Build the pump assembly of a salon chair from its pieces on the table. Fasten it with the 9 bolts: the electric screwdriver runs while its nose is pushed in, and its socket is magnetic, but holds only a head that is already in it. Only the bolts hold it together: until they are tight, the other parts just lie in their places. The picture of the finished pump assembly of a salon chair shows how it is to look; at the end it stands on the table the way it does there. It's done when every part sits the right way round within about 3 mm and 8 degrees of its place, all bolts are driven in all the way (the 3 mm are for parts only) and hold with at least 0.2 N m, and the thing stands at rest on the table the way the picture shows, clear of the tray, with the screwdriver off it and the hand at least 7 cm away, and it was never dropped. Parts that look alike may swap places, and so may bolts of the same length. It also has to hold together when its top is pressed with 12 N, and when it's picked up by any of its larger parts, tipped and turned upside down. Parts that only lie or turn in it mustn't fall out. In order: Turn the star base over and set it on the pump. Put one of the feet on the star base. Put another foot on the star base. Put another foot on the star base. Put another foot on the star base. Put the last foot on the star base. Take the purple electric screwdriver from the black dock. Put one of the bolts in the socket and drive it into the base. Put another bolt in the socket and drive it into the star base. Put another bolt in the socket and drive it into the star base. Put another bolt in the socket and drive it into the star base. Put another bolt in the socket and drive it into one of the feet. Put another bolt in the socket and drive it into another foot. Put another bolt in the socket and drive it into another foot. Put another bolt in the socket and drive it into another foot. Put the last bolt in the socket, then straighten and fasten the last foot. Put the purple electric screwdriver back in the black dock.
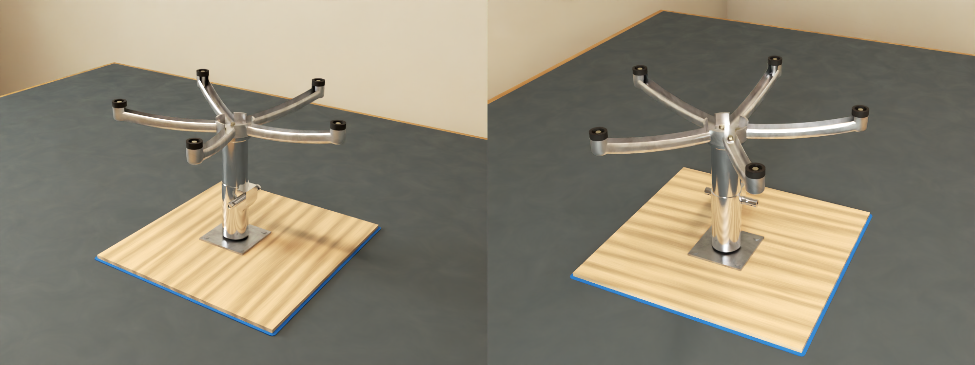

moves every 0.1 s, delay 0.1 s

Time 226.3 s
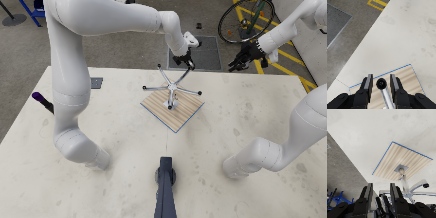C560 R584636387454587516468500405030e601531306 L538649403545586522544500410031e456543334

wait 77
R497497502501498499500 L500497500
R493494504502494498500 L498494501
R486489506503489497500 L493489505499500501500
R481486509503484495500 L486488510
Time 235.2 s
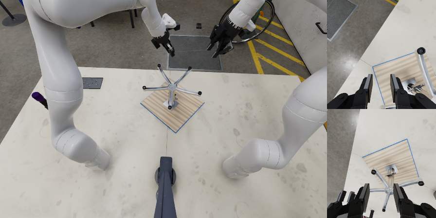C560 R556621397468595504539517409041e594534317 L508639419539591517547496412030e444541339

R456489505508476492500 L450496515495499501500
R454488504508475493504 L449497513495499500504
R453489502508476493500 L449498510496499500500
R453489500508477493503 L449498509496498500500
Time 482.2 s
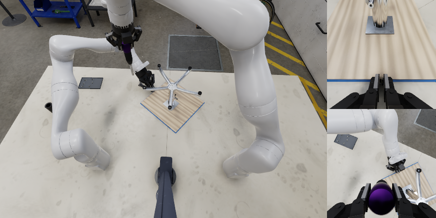C560 R462606386487594532593501537037e543549328 L485699403551570451431499427006e391613391

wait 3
L500499500
L500498500
L499496500
L499495501
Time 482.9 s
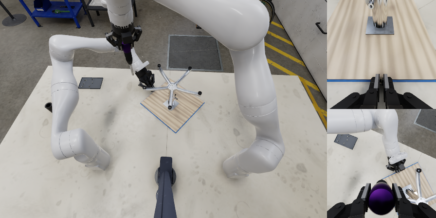C560 R462606386487594532593501537037e543549328 L485699403551570451431499427006e391613391

L499495501
L499495501
L499496501
hold
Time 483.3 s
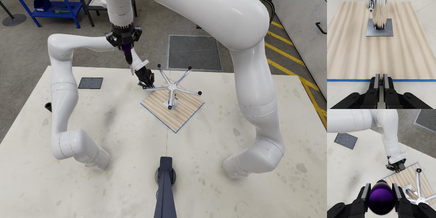C560 R462606386487594532593501537037e543549328 L485697403551570451431499427006e390612391

hold
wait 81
L500499500
L499498501
L496496503
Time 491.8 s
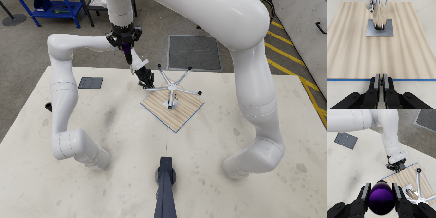C560 R462606386487594532593501537037e543549328 L484696403551570451431499427006e390611391

L492492507
L489488510
L485485514
L480484515500499502500
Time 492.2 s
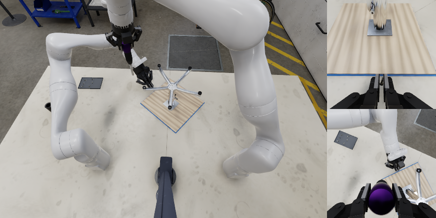C560 R462606386487594532593501537037e543549328 L482693406551570451432499427006e390610390

L472485516500497504500
L466488515500495507500
L459494514500493510500
L456496512501491513500
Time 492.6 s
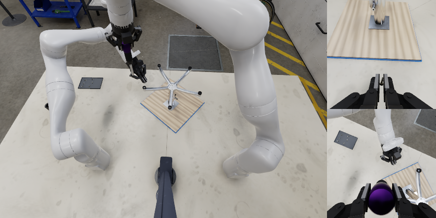C560 R462606386487594532593501537037e543549328 L470687413549574453435496424006e387605388

L451499510502489515500
L450500508502487516500
L449501507503486516500
L449501506504486516500e487473480
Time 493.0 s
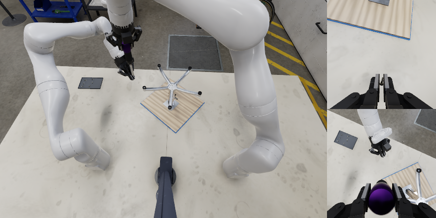C560 R462606386487594532593501537037e543549328 L450686418540584463450485414006e381594382

L449501506504486515500
L449502505504485515500
L448503505505484515500
L449504505506484514500
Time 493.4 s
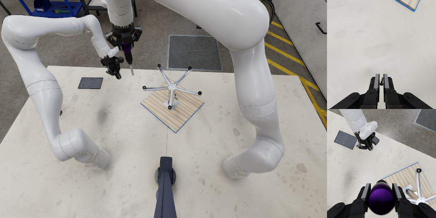C560 R462606386487594532593501537037e543549328 L427687421526593475474482405006e376582373

L449506504507484513500
L450506504508483513500
L453509503507484512500
L459511504507486510500
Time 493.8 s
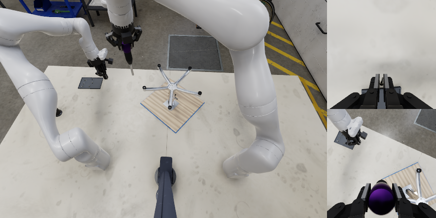C560 R462606386487594532593501537037e543549328 L405689423512599489501489401006e374572365

L468515503506490508500
L478515502504493505500
L489513501503496503500
L496511501
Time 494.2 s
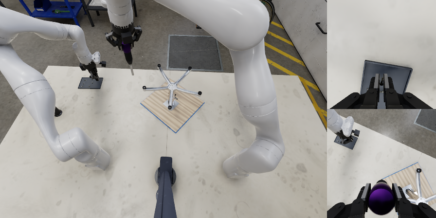C560 R462606386487594532593501537037e543549328 L391695424502600498518498402006e374569363

L500507501
L501504500500500500508
L500502500
hold
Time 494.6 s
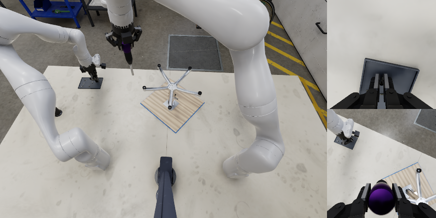C560 R462606386487594532593501537037e543549328 L390698424500600500520500402006e374570363

hold
hold
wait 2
L500498500
L500495500500500500496
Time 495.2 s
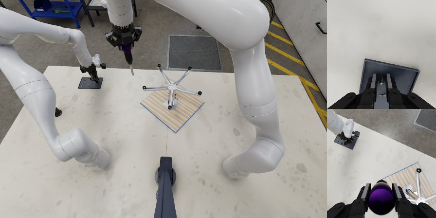C560 R462606386487594532593501537037e543549328 L390698424500600500520500402014e374571364

L500492500500498500500
L500490500500494500496
L500491500500488500500
L501493500500483500500
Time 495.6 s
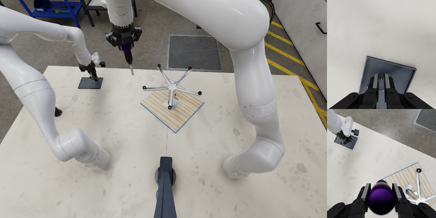C560 R462606386487594532593501537037e543549328 L390695424500600500526500404008e375569362

L501496500499477500500
L500497500500472500500
L501498500500470500500
L501499500500470500500e509496501
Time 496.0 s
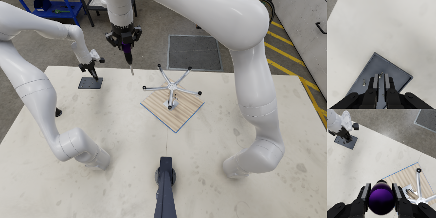C560 R462606386487594532593501537037e543549328 L390693424500600500559500419008e379566362

L501498501500471500500
L500498500500471500500
L501497501500470500500
L501498500500470500500
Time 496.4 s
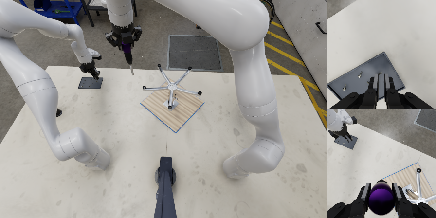C560 R462606386487594532593501537037e543549328 L390693424501600500588500453008e383564363

L501498500500471500500
L500498500500471500500
L501498500500470500500
L501498500500470501500
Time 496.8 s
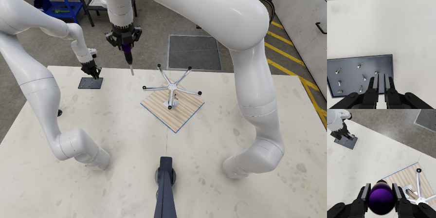C560 R462606386487594532593501537037e543549328 L390692423501600500600499496008e389562363

L502499500500471500500
L502498500500471500500
L500498500500470500500
L502499500500470500500
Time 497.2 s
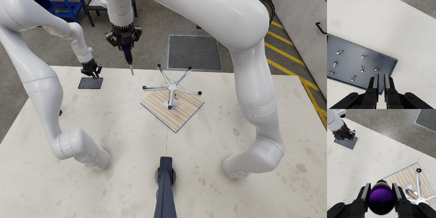C560 R462606386487594532593501537037e543549328 L391691423500600500592500540008e395560364

L500500500500470500500
L501500500500471500500
L501500500500471500500
L501502500499470500500e509501504
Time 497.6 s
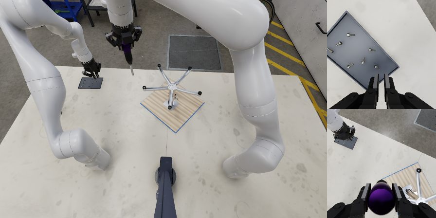C560 R462606386487594532593501537037e543549328 L392691423500600501565499576008e400559365

L501503500499470500500
L500503500500471500500
L501504500500471500500
L500504501500470501500
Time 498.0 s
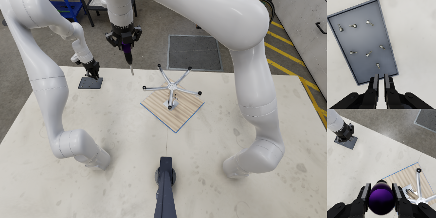C560 R462606386487594532593501537037e543549328 L393692423500600500526500597008e405560367

L500505501500473500500
L500504500500477500500
L499503500500483500500
L501502501500489500500
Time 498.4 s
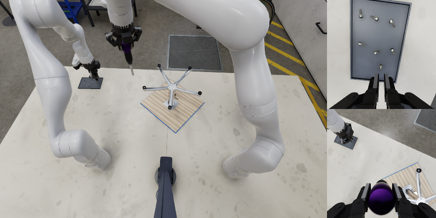C560 R462606386487594532593501537037e543549328 L393694423500600500487500599008e410561369

L500502500500494500500
hold
hold
hold
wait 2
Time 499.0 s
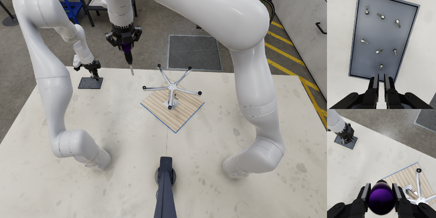C560 R462606386487594532593501537037e543549328 L393694423500600500480500598008e411561369

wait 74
L499500500500501500500
L499501499500503500500
L499503499500506500500
L499505498500509500500
